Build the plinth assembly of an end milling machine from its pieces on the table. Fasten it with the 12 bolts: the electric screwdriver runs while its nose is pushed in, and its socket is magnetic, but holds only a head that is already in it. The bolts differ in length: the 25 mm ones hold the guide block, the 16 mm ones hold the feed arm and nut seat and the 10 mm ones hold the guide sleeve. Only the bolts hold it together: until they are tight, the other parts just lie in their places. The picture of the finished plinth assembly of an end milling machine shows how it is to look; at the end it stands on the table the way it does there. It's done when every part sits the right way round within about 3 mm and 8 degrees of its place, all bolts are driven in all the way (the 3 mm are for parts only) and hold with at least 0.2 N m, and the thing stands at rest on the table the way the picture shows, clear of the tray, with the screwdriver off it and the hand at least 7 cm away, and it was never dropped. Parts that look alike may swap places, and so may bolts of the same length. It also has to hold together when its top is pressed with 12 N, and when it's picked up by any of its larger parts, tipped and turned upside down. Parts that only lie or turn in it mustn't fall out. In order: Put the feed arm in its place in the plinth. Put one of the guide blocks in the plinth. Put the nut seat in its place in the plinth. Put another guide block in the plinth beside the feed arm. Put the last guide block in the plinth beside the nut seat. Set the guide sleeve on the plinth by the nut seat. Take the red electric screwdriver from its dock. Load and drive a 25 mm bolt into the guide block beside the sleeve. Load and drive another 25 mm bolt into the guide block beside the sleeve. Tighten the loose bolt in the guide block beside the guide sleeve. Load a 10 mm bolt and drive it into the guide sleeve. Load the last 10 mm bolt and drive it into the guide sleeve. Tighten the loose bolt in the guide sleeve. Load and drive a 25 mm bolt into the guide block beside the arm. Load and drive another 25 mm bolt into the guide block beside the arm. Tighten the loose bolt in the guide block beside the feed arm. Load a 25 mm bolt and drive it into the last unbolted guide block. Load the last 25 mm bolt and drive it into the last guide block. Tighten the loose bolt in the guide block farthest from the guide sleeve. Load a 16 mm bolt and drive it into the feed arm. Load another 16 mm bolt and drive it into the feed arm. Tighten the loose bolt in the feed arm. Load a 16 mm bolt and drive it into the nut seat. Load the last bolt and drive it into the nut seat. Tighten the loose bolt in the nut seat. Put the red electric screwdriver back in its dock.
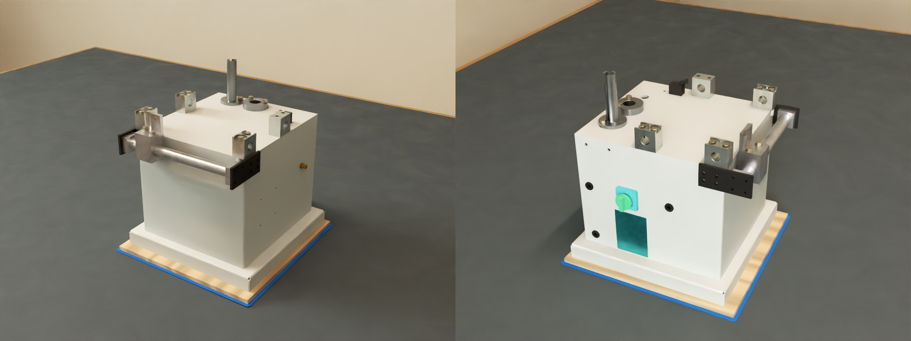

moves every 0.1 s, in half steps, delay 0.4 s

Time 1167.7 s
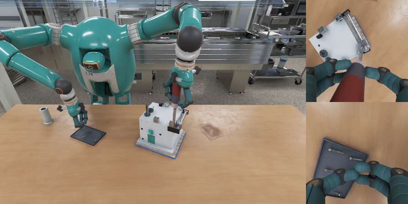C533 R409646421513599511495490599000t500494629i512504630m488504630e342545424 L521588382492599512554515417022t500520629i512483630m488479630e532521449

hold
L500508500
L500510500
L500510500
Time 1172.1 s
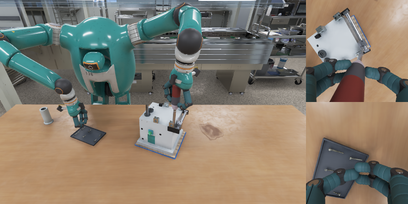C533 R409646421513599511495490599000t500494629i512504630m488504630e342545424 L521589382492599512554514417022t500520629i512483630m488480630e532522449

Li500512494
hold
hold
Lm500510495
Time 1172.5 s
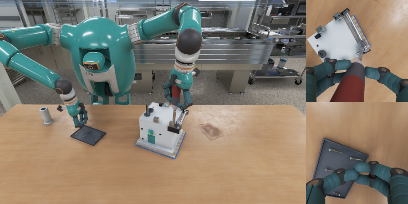C533 R409646421513599511495490599000t500494629i512504630m488504630e342545424 L521589382492599512554514417022t500520629i512483630m488480630e532522449

hold
hold
hold
hold
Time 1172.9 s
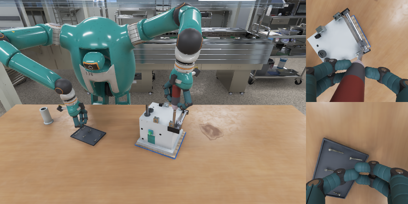C533 R409646421513599511495490599000t500494629i512504630m488504630e342545424 L521589382492599512554514417022t500520629i512483630m488480630e532522449

hold
hold
hold
hold
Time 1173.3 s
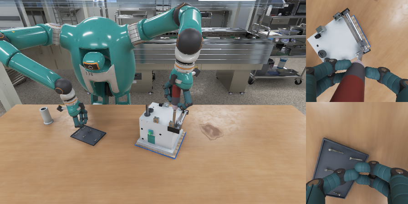C533 R409646421513599511495490599000t500494629i512504630m488504630e342545424 L521589382492599512554514417022t500520629i512483630m488480630e532522449

hold
hold
hold
hold
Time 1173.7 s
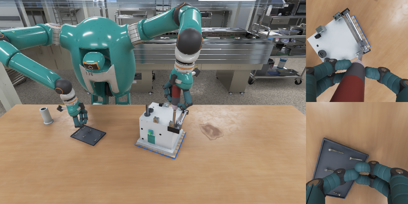C533 R409646421513599511495490599000t500494629i512504630m488504630e342545424 L521589382492599512554514417022t500520629i512483630m488480630e532522449

hold
hold
hold
hold
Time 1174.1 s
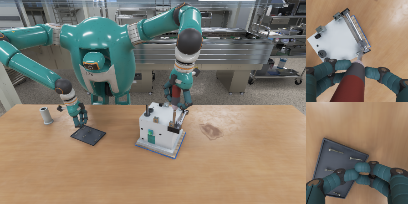C533 R409646421513599511495490599000t500494629i512504630m488504630e342545424 L521589382492599512554514417022t500520629i512483630m488480630e532522449

hold
hold
hold
hold
hold
hold
hold
hold
hold
hold
hold
hold
hold
hold
hold
hold
hold
hold
hold
Lt500488494
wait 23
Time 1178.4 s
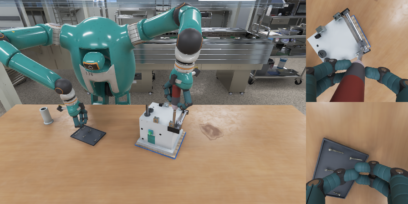C533 R409646421513599511495490599000t500494629i512504630m488504630e342545424 L521589382492599512554514417022t500520629i512483630m488480630e532522449

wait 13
R502498499498502501500
R504492499497508502500t500499500i500501500m500501500 L501504502
R507486500495512503500t500496500i500504500m500504500 L503498501
R507486500495516503500t500491501i500509501m500510500 L503486501
R507490500495516503500i500509501 L498476501
R506500501495510503500 L491466501
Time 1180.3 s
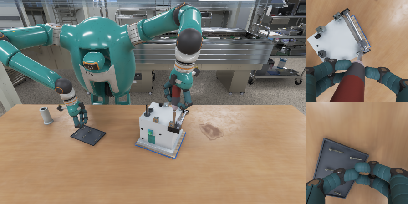C533 R410645421512599510496491600000t500494629i512504630m488504630e342545424 L521589382492599512554514417022t500520629i512483630m488480630e532522449

R504508502 L478466503
R501508502500502500500 L456476506
L432484507e484478498
L412486506
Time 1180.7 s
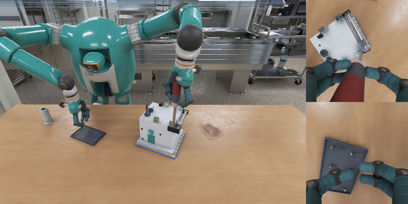C533 R411643420510599504508495600010t500486630i512513631m488513630e345541424 L520585383492599512554515417022t500520629i512483631m488480630e532520450

L404486504
L402496505
L404490504
L405486506
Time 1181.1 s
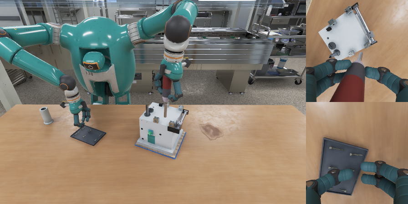C533 R411643420510599503509496600012t500485630i512514631m488514630e345541424 L507580384492599512554514417022t500520629i512483631m488480630e529516449

L405488509e459480482
L406490507t500488493
L415490506
L438494505
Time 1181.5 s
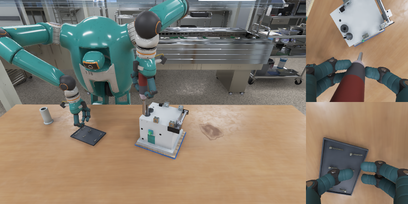C533 R411644420510599504509495600012t500485630i512514631m488514630e345541424 L489579385492599512554515417022t500520629i512483631m488480630e524514446

L460496505
L481498503
hold
hold
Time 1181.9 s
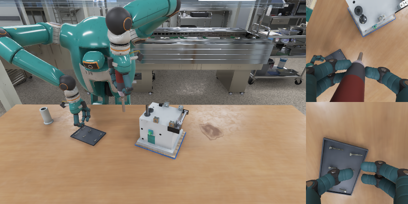C533 R411644420510599504509495600012t500485630i512514631m488514630e345541424 L469577386493599513554515417022t500520629i512483631m488480630e514510441

L502498499
hold
hold
hold
hold
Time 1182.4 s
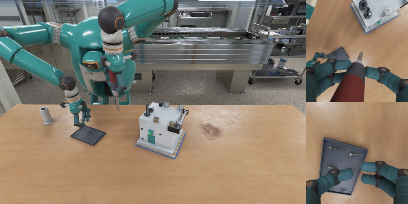C533 R411644420510599504509495600012t500485630i512514631m488514630e345541424 L466576387492599513554515417022t500520629i512483631m488480630e513510441

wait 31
Ri500499500
R497504499500492500500
R494512499501482497500t500502500
R493520500504468495500t500502499i500499499m500499500
R491528501506456494500t500504498i500498499m500498499
R491530501504460495500t500505497i500496498m500496498
R494528502501474497500t500504498m500497499
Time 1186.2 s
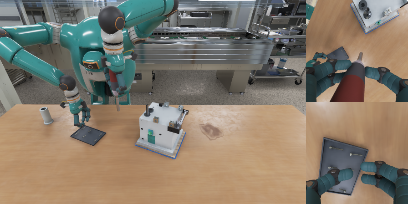C533 R411644420510599504506495600012t500485630i512514631m488514630e345542424 L466576387492599513554515417022t500520629i512483631m488480630e513510441

R497520502500488500500t500498501i500500501m500500501
R498516501
R500508500500500500500
hold
